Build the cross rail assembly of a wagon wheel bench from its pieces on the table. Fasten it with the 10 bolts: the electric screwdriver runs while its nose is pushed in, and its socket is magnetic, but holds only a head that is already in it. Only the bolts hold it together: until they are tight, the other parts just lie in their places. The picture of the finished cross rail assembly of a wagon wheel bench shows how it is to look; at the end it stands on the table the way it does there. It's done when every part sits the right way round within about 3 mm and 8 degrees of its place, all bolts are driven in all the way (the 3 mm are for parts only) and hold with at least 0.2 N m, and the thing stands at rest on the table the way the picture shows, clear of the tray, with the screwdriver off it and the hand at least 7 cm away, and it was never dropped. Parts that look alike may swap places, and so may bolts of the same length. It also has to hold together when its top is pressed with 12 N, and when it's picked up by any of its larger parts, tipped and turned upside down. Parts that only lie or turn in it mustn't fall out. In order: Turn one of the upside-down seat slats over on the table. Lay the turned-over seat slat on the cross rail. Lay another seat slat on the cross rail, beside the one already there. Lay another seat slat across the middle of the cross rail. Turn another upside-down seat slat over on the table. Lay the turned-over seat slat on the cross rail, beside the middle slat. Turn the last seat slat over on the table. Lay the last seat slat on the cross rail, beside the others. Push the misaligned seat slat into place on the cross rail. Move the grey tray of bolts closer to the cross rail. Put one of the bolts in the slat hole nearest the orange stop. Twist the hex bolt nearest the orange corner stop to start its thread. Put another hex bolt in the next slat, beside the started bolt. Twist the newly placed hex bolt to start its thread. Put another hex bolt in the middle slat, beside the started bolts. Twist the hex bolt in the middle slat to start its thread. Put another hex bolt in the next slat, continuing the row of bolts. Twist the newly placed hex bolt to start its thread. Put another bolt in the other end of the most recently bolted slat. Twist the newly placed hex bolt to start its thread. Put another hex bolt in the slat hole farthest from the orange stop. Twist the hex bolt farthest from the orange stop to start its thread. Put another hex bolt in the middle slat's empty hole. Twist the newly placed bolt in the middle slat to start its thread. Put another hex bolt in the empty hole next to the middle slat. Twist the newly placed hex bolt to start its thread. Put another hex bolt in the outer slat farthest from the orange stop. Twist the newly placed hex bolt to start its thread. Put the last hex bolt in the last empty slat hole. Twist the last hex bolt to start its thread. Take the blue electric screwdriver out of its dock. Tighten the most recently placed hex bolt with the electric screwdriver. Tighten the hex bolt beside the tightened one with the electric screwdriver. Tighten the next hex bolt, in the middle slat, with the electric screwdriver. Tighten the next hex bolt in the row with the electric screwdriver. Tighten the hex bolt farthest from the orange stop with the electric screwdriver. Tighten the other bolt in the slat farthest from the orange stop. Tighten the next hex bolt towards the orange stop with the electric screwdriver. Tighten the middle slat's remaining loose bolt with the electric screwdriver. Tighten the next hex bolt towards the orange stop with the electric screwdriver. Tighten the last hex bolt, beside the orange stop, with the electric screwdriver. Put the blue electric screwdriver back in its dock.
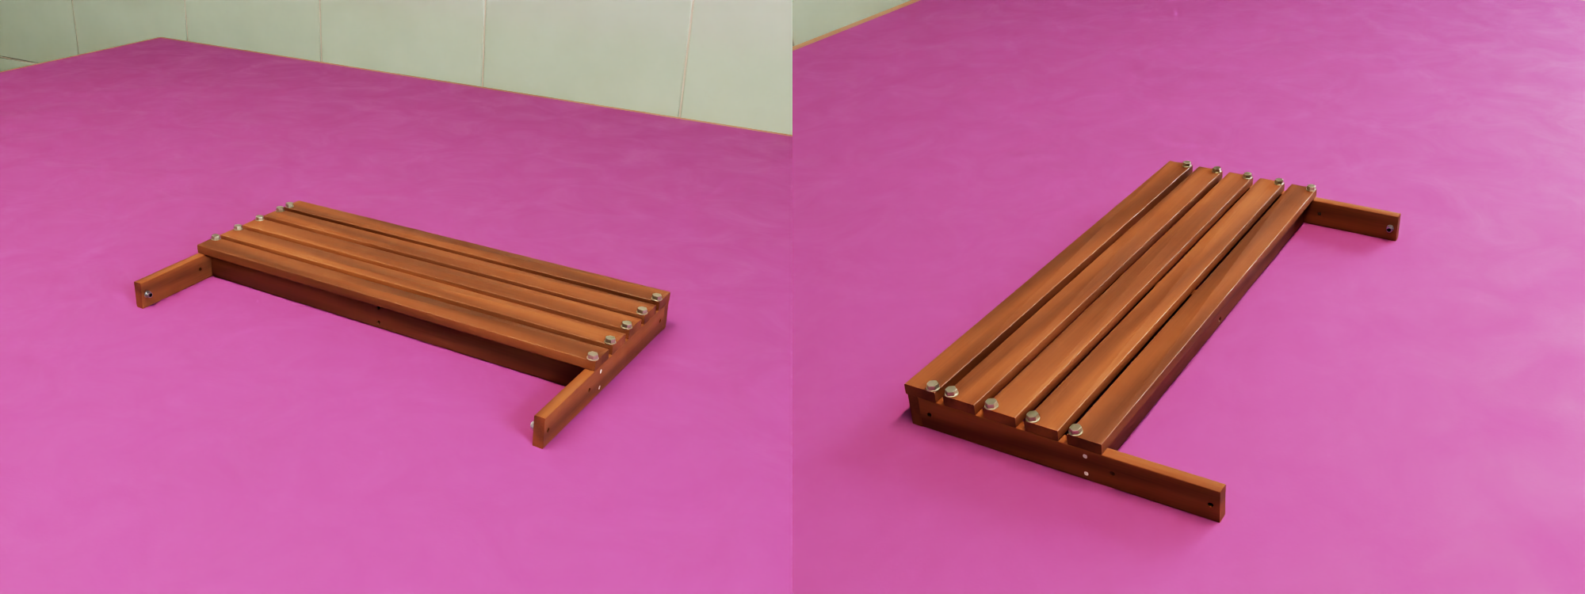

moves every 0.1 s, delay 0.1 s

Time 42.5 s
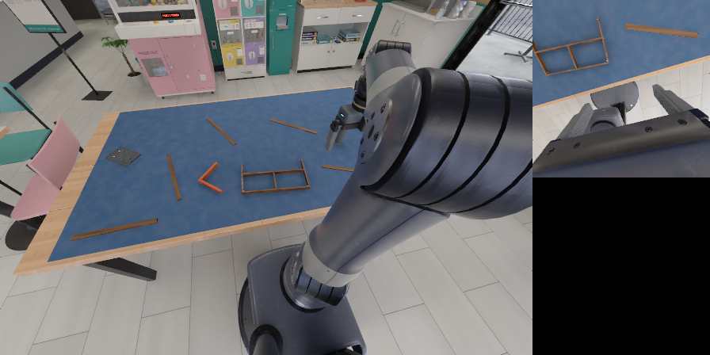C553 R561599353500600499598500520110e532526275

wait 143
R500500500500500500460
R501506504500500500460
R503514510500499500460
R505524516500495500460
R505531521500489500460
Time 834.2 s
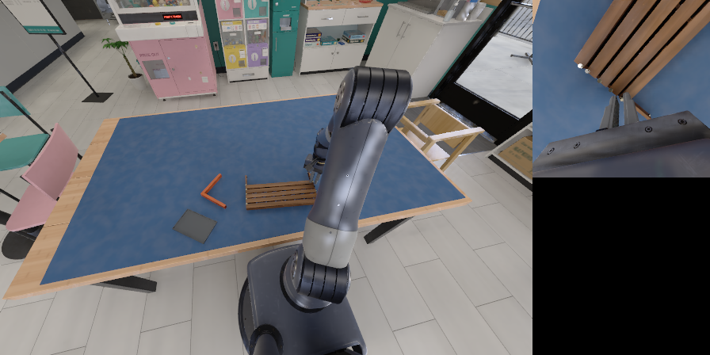C553 R554665367498600491411502545011e544541320

hold
R500499500500500500497
hold
hold
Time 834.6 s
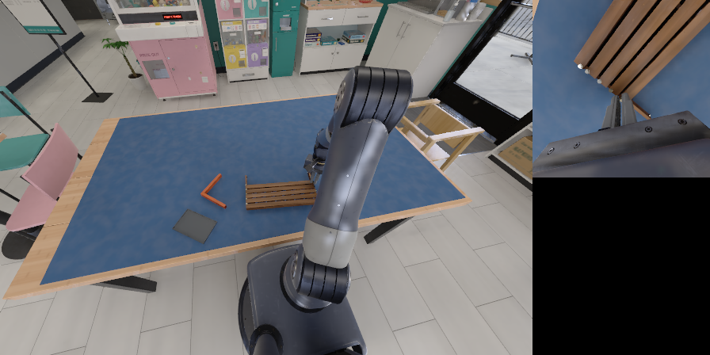C553 R554665367498600491410502545006e544541320

R500500499503500499500
R500501499507500499500
R500501499507508499500
R500501499503520499500
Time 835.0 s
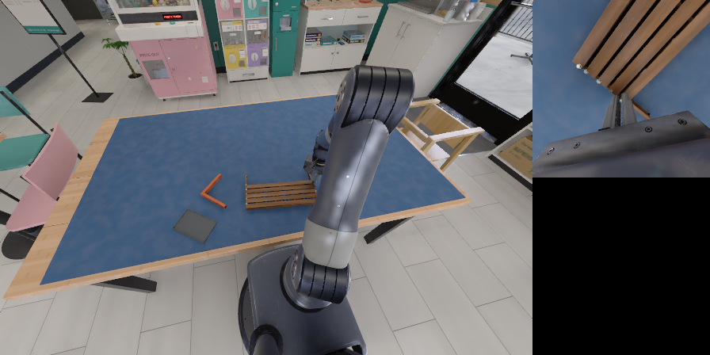C553 R554665367499600498411500546006e544539317

R500501499501533500500
R499501499500545500500
R500501499499551501500
R500501499499553501500
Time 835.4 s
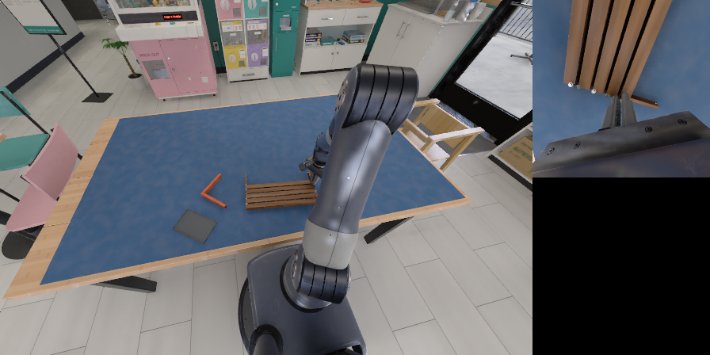C553 R554665367500600500449500586006e544539317

R500501498500554500500
R500501499500555500500
R501501499500555501500
R501501499499553501500
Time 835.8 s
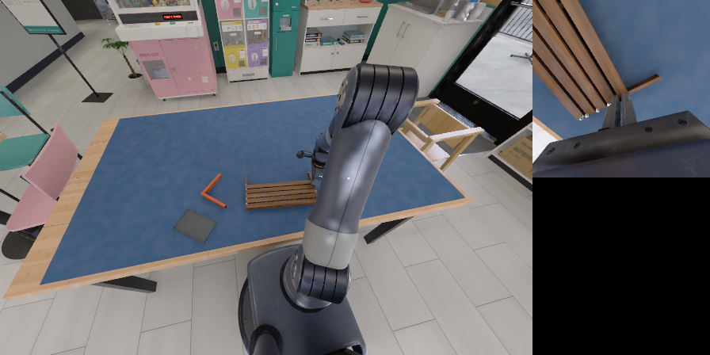C553 R554665367500600501529499596006e544539317

R500501500499553501500
R500501500500554500500
R500501500500553500500
R500501499500554500500
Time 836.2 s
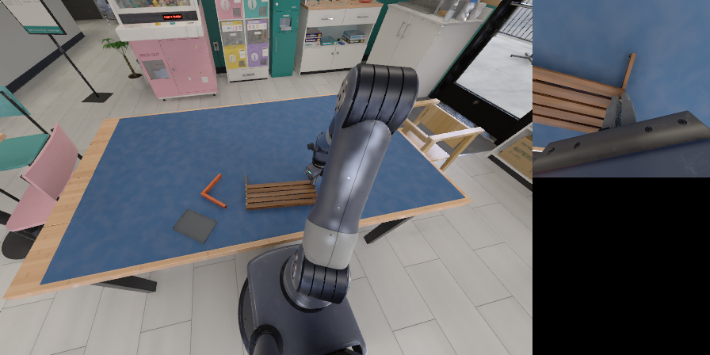C553 R554665367500600500590499544006e543539317

R500501499500554501500
R500501499500553501500
R500501500500554501500
R500501499500554500500
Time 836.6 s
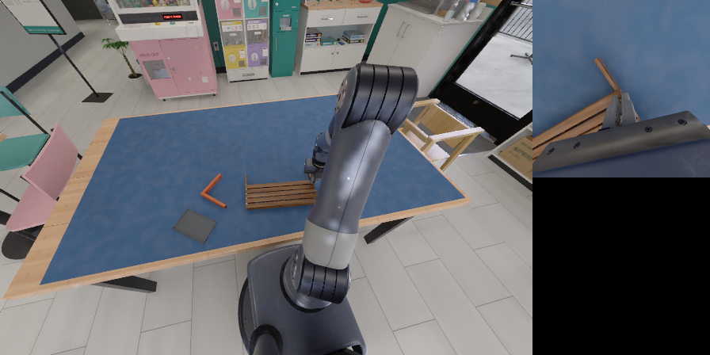C553 R554665367500600500594500465006e543539317

R500501499500554500500
R501501499500554501500
R501501499500553501500
R501501499499553501500
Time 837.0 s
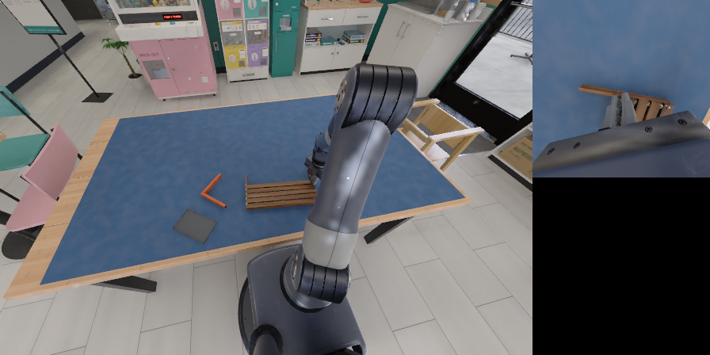C553 R554665367500600500539500408006e543539317

R501501499499555500500
R501501499500555500500
R501501499500554500500
R501501499499554500500
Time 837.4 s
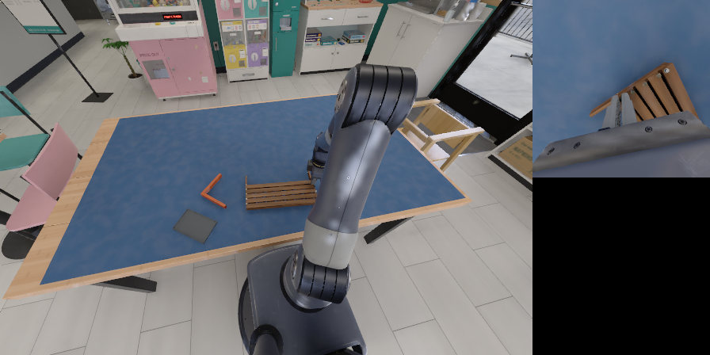C553 R554665367500600500458500409006e544539317

R501501499499554500500
R500501499500554500500
R500501499500548500500
R501501499500539500500
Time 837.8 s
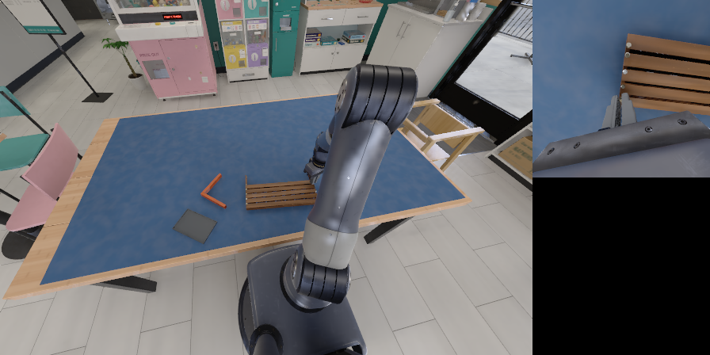C553 R554665367500600499405499468006e544539317

R501500499500525500500
hold
R500499499499502500500
hold
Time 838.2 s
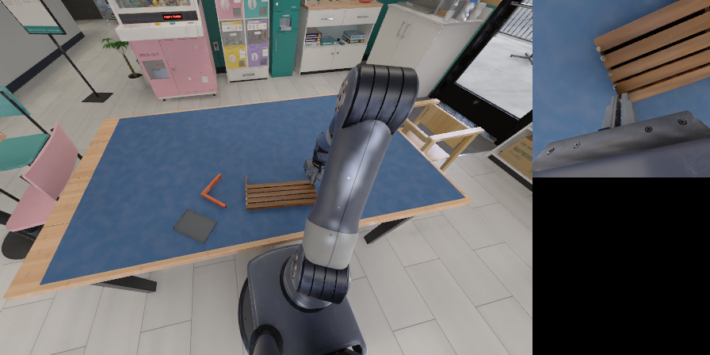C553 R554665367499600500400499498006e544539317

hold
hold
hold
hold
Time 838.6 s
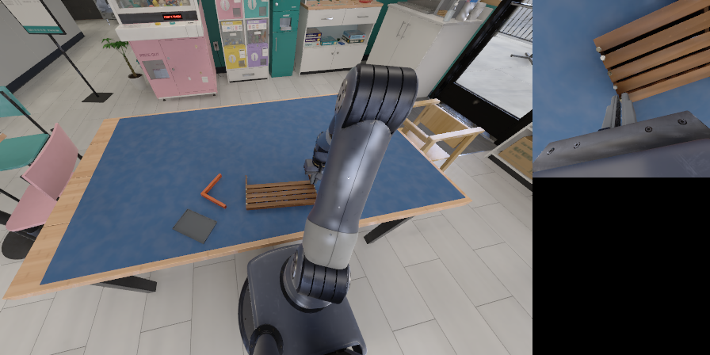C553 R554665367500600499400500498006e544539317

hold
hold
hold
hold
R500499500500500500505
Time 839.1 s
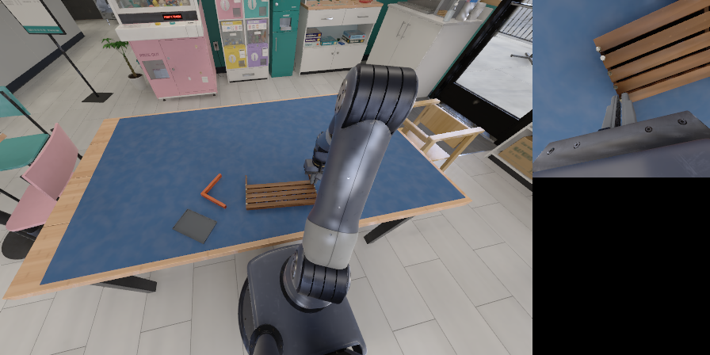C553 R554665367500600499400500498006e544539317

hold
hold
R500500499
R500500499500495500500
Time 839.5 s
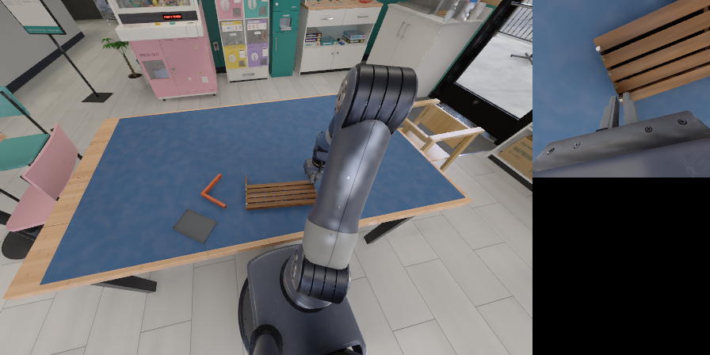C553 R554665367500600499400500498011e544539317

R501500499500484500500
R501499500500471500500
R500499500501458500500
R500500499501450500500
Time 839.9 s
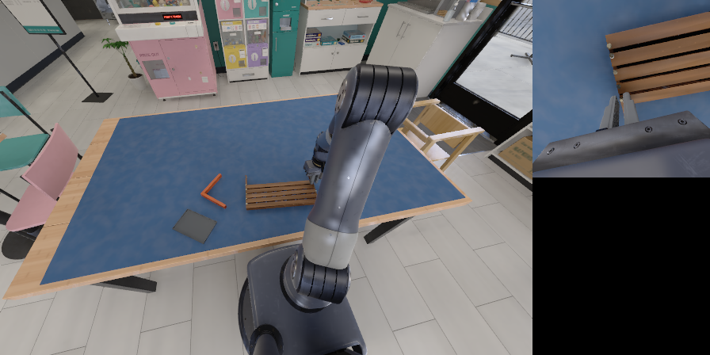C553 R554665367500600499406499466011e544539317

R500500499500446500500
R500500500500445500500
R500499500500446500500
R500499499500446499500
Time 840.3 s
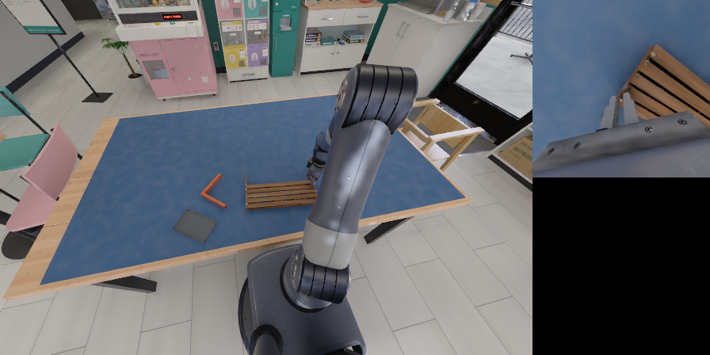C553 R554665367500600499460499408011e544539317

R500500499500445499500
R500500500500446500500
R501500500500447500500
R501499500500446500500
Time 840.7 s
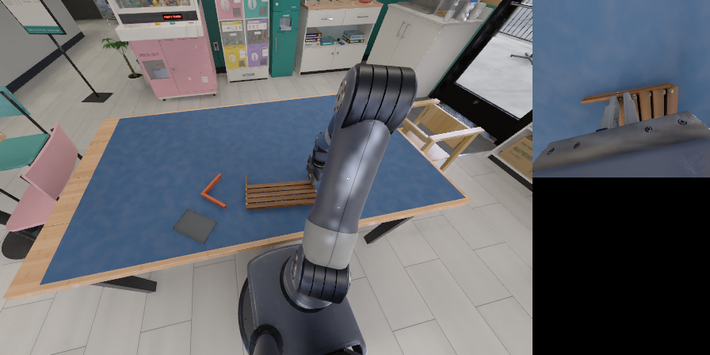C553 R554665367501600499541499409011e543539317

R500499499500446500500
R500499499500446500500
R500500499500446500500
R500500500500446500500
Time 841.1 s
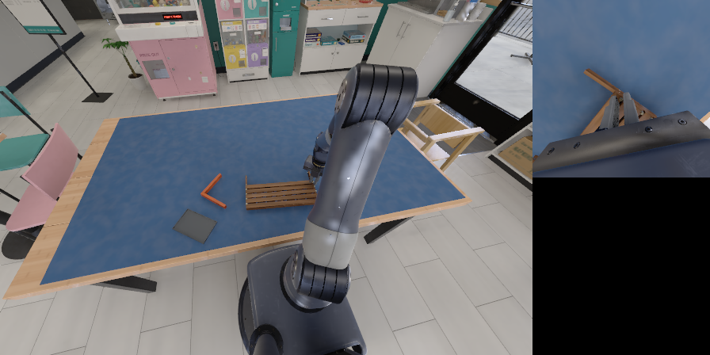C553 R554665367500600500595500468011e543539317

R500500500500445500500
R500500500500446499500
R500500499501446499500
R500499499500449500500
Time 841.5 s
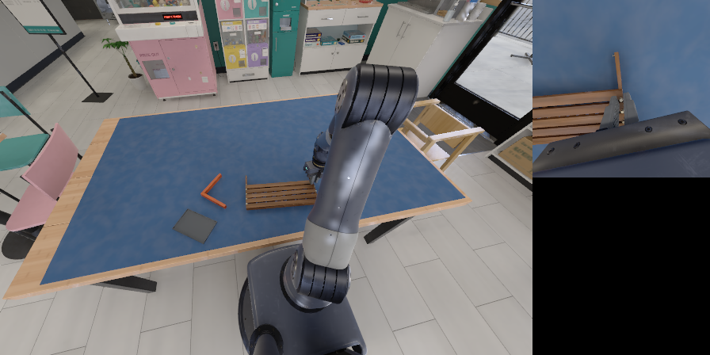C553 R554665367501600500587500549011e543539317

R500499499500459500500
R500500500500470500500
R500500500500485500500
R500500499500496500500
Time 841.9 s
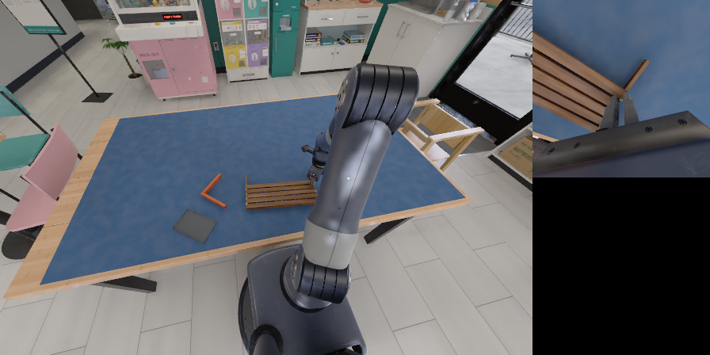C553 R554665367500600500549500587011e544539317

hold
R501499500500500500496
hold
R500500499500500500497
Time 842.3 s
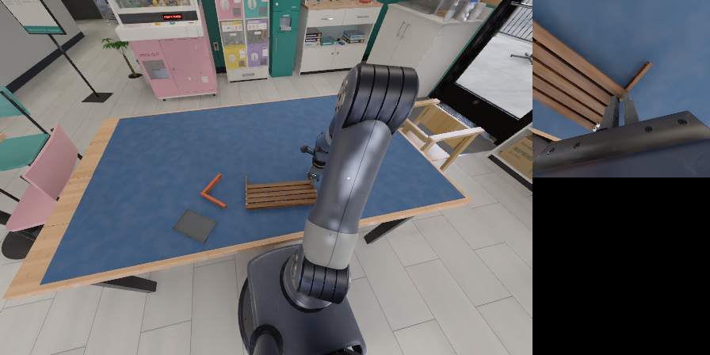C553 R554665367500600500548500588007e544539317

hold
R500500499500500500497
R500501499
R500502499500505500500
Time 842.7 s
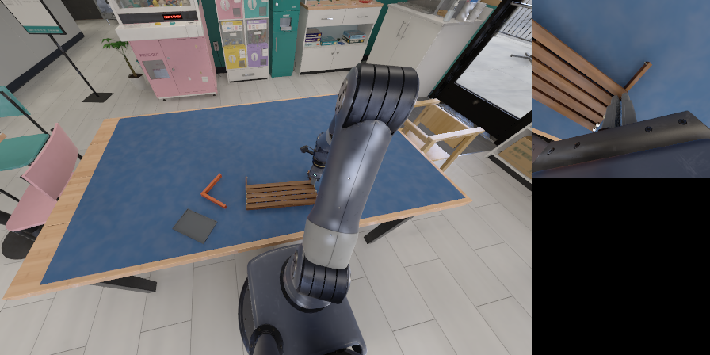C553 R554665367500600500547500588006e544539317

R500502499500516500500
R500502499500529500500
R500502500500542500500
R500502500500550501500
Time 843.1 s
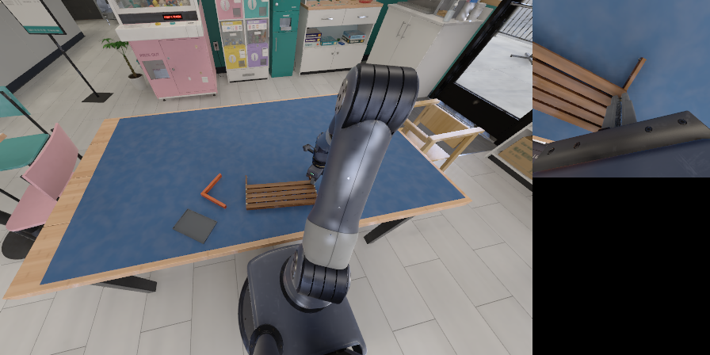C553 R554665367500600501573499569006e543539317

R500502500500554501500
R500501500500555501500
R500502500500554501500
R500502500500554501500
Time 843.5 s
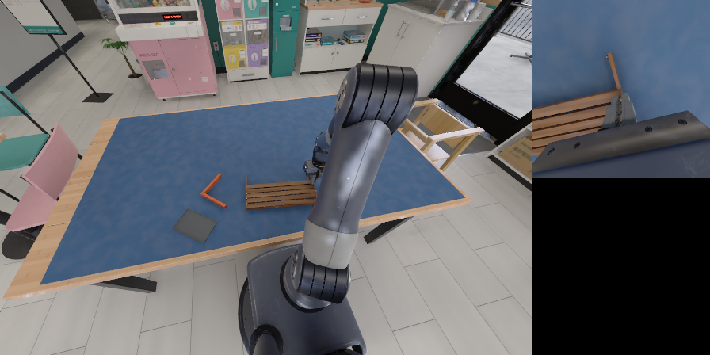C553 R554665367501600500600500495006e543539317

R500502500500554500500
R500502500500554500500
R500502500500554501500
R500502500500554501500
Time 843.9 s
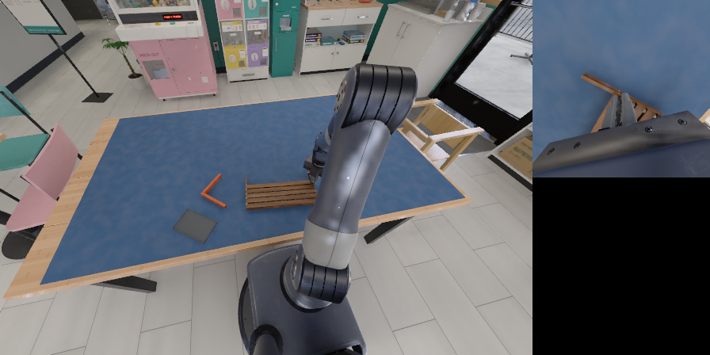C553 R554665367501600499565499424006e543539317

R500501500500554500500
R500501500500555500500
R500501500501555500500
R500501500501551500500
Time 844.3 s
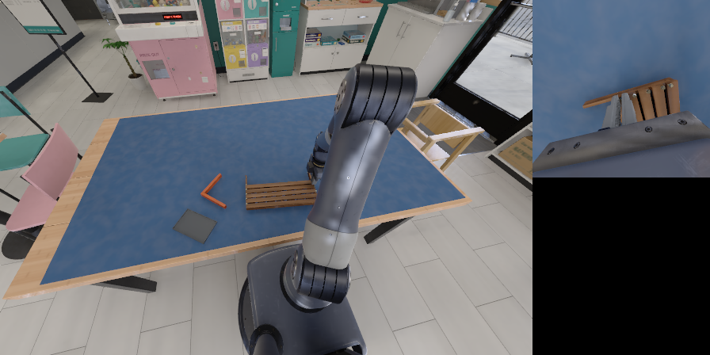C553 R554665367500600499489499401006e543539317

R500501500500542500500
R501501500500530501500
R501501500500515501500
hold
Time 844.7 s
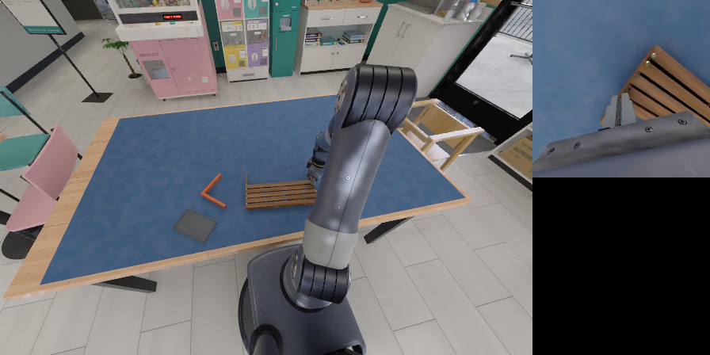C553 R554665367500600499439499421006e544539317

hold
hold
hold
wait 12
R500499500
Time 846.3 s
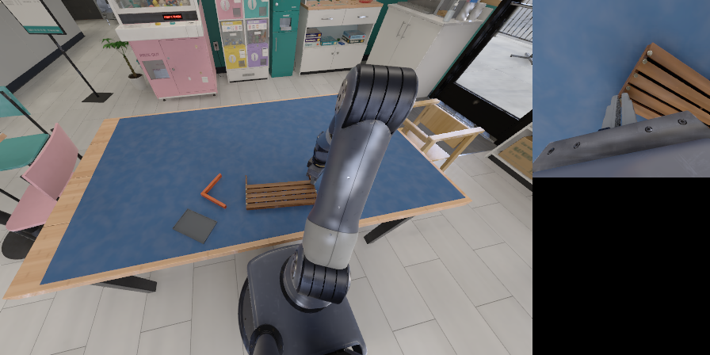C553 R554665367499600499438498422006e544539318

R500497500
hold
hold
hold
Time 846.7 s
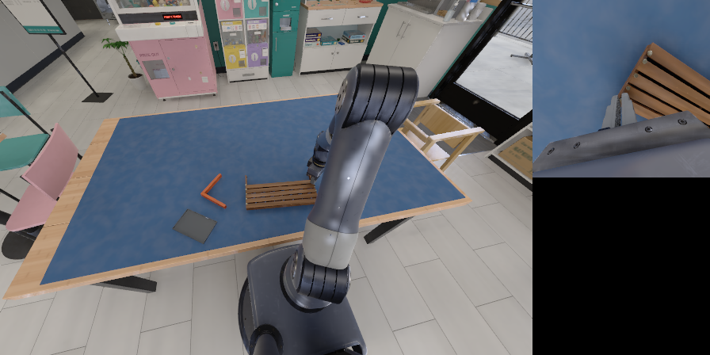C553 R554664367500600499438499422006e544539317

hold
hold
hold
hold
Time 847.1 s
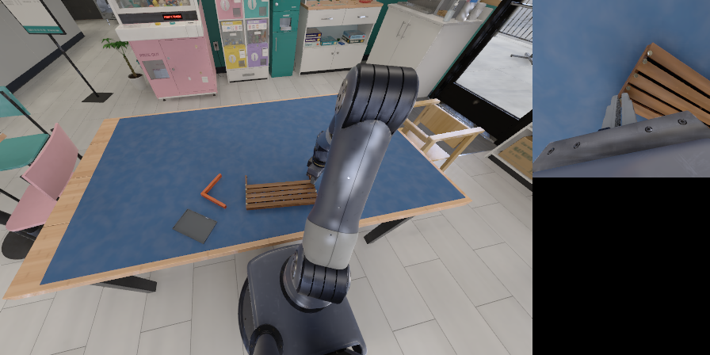C553 R554664367500600499438499422006e544539317

hold
hold
hold
hold
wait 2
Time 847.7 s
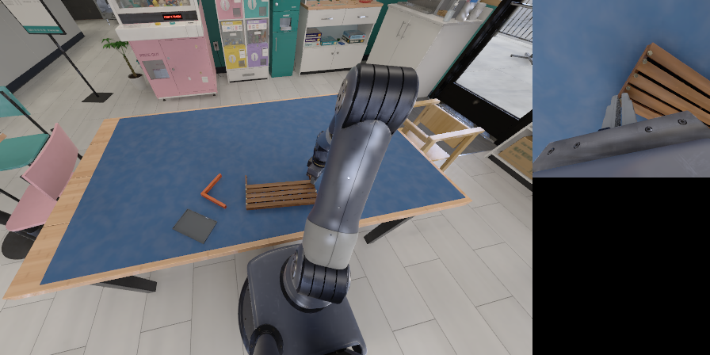C553 R554664367500600499438499422006e544539317

hold
hold
hold
hold
hold
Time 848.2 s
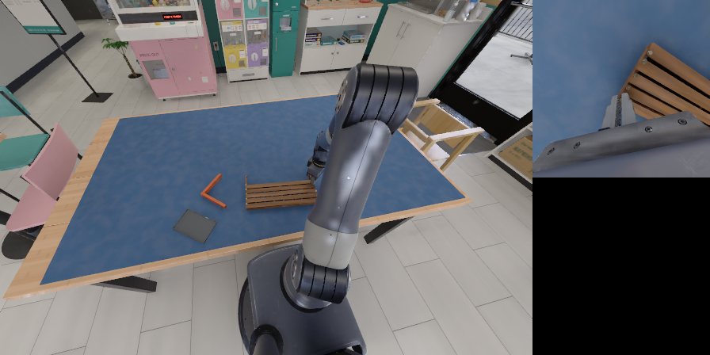C553 R554664367500600499438499422006e544539317

hold
hold
hold
hold
R500499499500502499500
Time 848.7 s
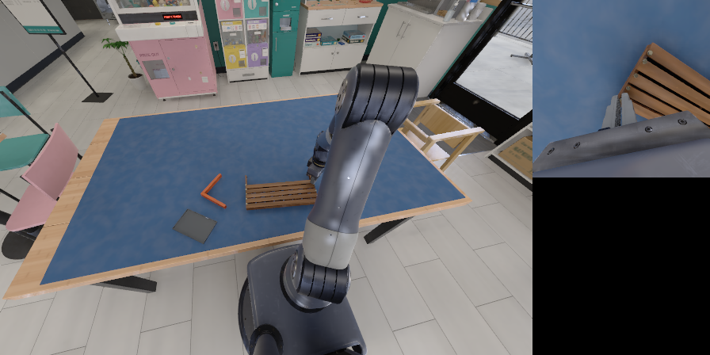C553 R554664367500600499438499422006e544539317

R500500499500512499500
R500501500501525500500
R500502500500539501500
R500501499500548501500
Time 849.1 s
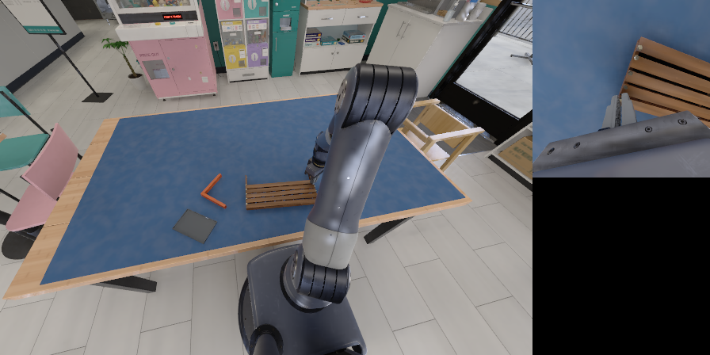C553 R554665367500600499414499449006e544539317

R500500499500543500500
R500500499500534500505
R500500500500519500500
hold
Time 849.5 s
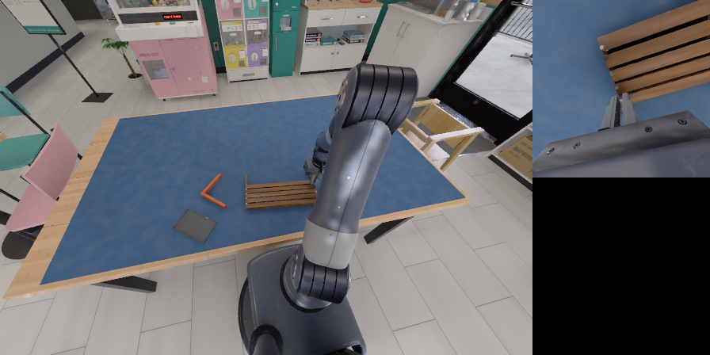C553 R554665367499600499400499497011e544539317

hold
hold
R500499499500500500500
hold
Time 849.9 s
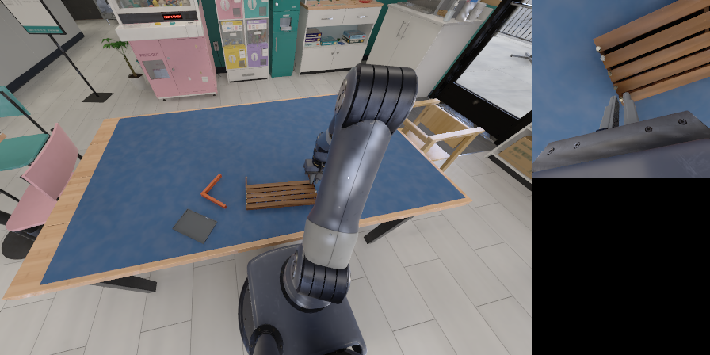C553 R554665367500600499400500498011e544539317

R500496499
R500493500
hold
R500498499
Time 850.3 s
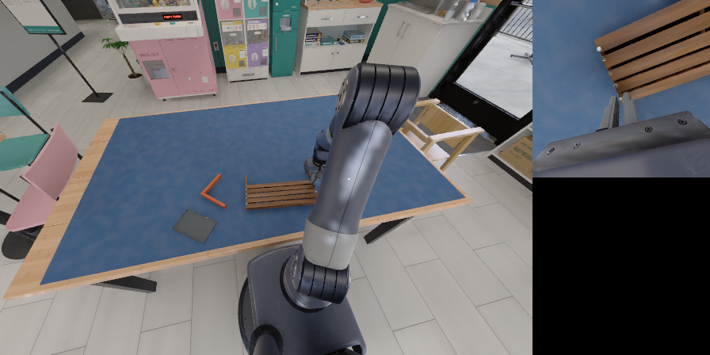C553 R554663367500600499400500498011e543538316

hold
hold
hold
hold
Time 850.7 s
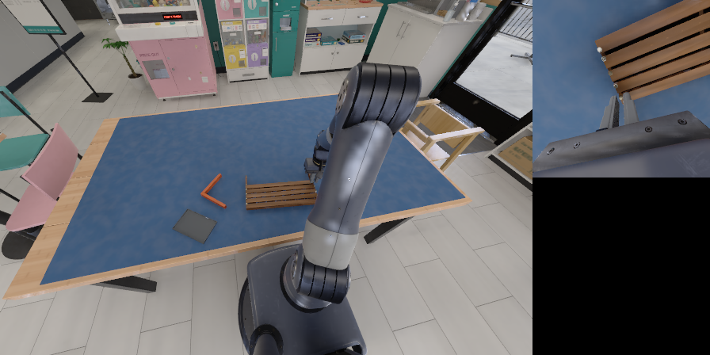C553 R554663367500600499400500498011e543538316

hold
hold
hold
hold
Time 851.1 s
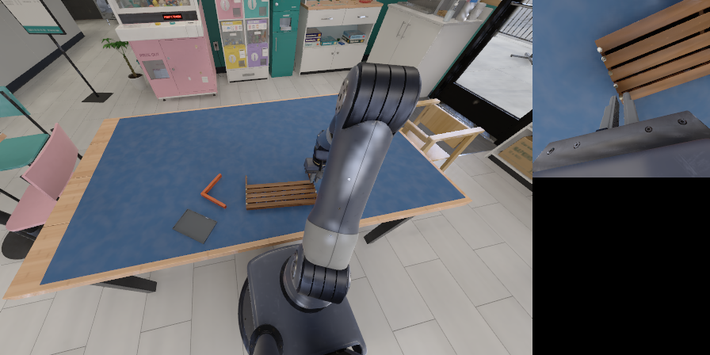C553 R554663367500600499400500498011e543538316

hold
hold
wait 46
R500496500
R500490500e500491500
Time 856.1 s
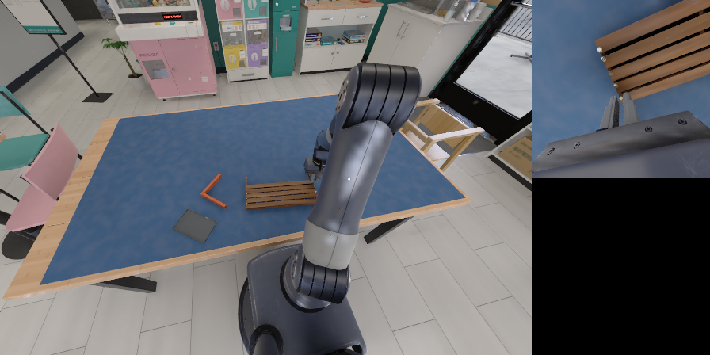C553 R554662367500600499400500498011e543538316

R500484500e501483502
R501479499e501477502
R501475499e500474501
R500471499e500470501
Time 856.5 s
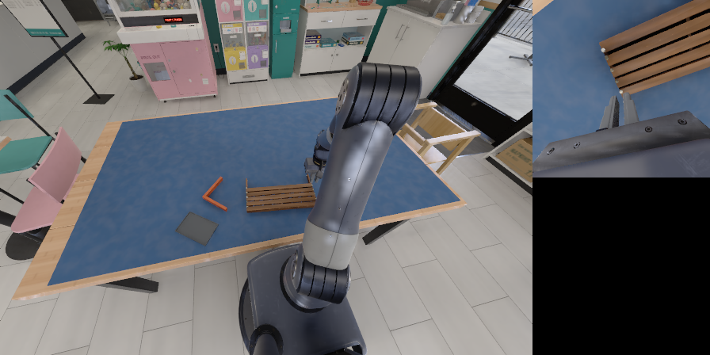C553 R556660369500600499400500498011e545536317

R500466500e500465502
R500465500e501462505
R500466499e502460508
R500469499e503458511
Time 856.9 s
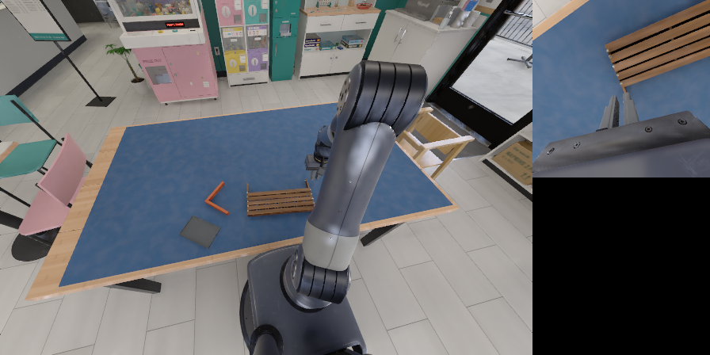C553 R554652365500600499400499497011e543530310

R500470499e503457514
R500475499e504459517
R500480499e504463518
R500486499e504468518
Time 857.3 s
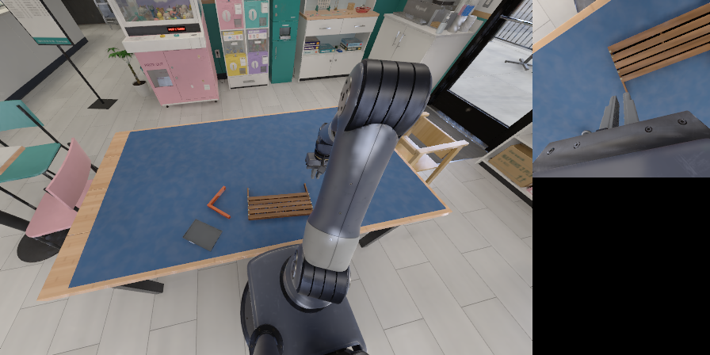C553 R552651367499600499400499499011e539530311

R500491499e504475517
R500497499e503484514
hold
hold
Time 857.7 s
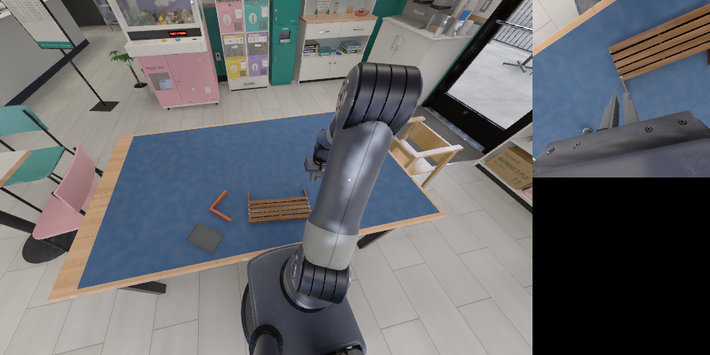C553 R552661367500600499400499498011e541536316

hold
hold
hold
hold
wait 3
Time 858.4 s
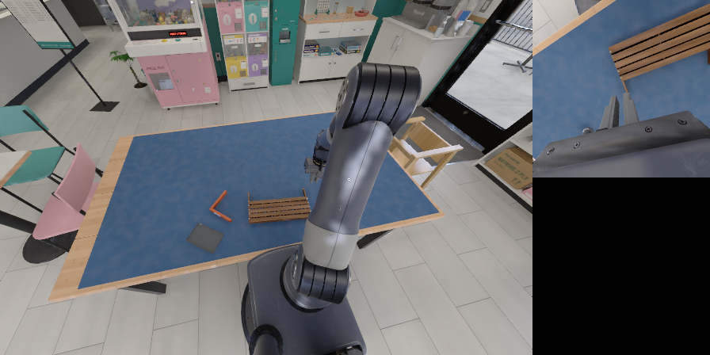C553 R552663366500600499400500498011e541538315

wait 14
B500496500
B500483500
B500470500
B500465500
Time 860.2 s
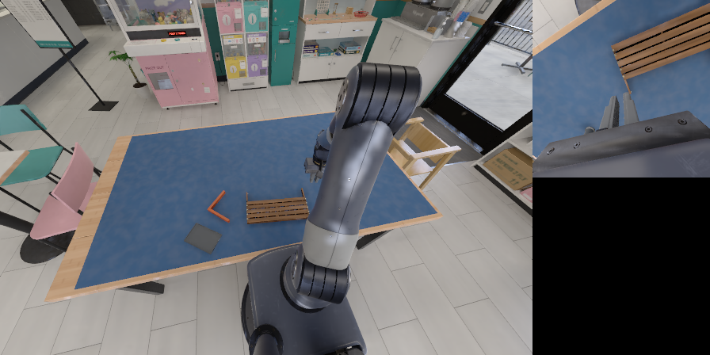C553 R557661368500600499400500498011e546537317

B500470500
B500485500
hold
hold
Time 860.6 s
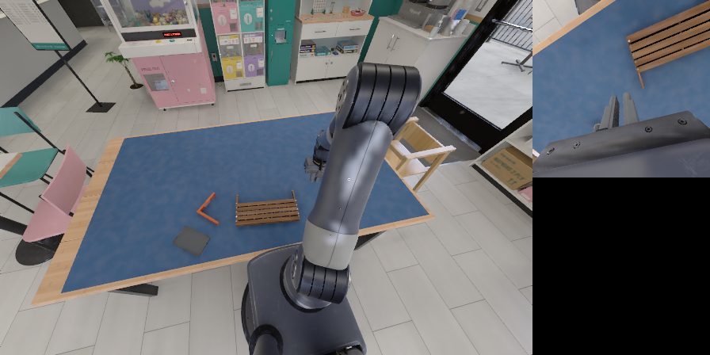C554 R552663365499600499400499498011e540538313

hold
hold
hold
hold
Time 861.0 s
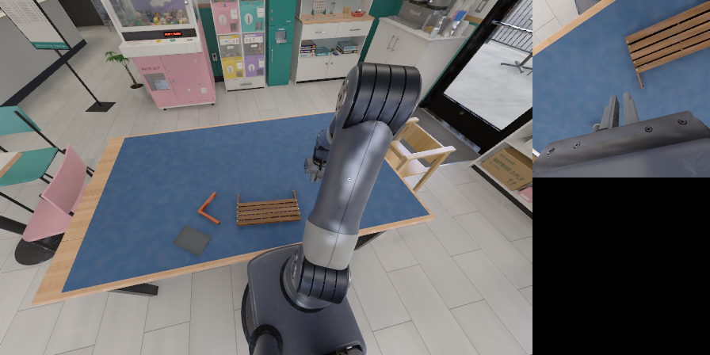C553 R552662365500600499400500499011e540537314

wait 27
R503498503500500500540
R509494511500500500540
R517490520500495500540
R524486529500487500534
